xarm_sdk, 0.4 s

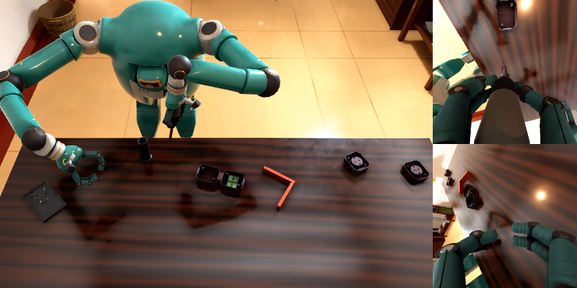R 551 -146 912, 5 69 -72, 60 -60 -53, 20, tips 0 -19 129, 12 18 131, -12 18 131. L 401 98 1020, -1 -17 -99, 92 -40 5, 24, tips 0 22 145, 12 -20 146, -12 -19 145. Base. Camera 1258 241 1935, -64 1 -77, 0 100 1
right.set_servo_cartesian([551.0, -146.3, 912.1, -143.5, -26.4, 26.9])
right.set_gripper_position(136)
right.move_thumb(0.0, -19.4, 129.5)
right.move_index(11.5, 17.9, 130.8)
right.move_middle(-11.5, 18.0, 130.7)
left.set_servo_cartesian([400.8, 98.5, 1020.3, 176.8, 9.3, 66.1])
left.set_gripper_position(162)
left.move_thumb(0.0, 21.6, 144.8)
left.move_index(11.5, -20.4, 146.4)
left.move_middle(-11.5, -18.8, 145.3)
base.move(0.0, 0.0, 0.0)

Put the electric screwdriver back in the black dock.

right.set_servo_cartesian([550.9, -146.5, 912.2, -143.5, -26.5, 26.9])
right.set_gripper_position(137)
right.move_thumb(0.0, -19.8, 129.2)
right.move_index(11.5, 17.6, 131.0)
right.move_middle(-11.5, 18.5, 130.8)
left.set_servo_cartesian([377.4, 10.1, 1018.8, 180.1, 5.2, 82.4])
left.set_gripper_position(62)
left.move_thumb(0.0, 4.4, 138.6)
left.move_index(11.5, -6.4, 141.4)
left.move_middle(-11.5, -3.0, 138.7)
base.move(0.0, 0.1, 0.0)
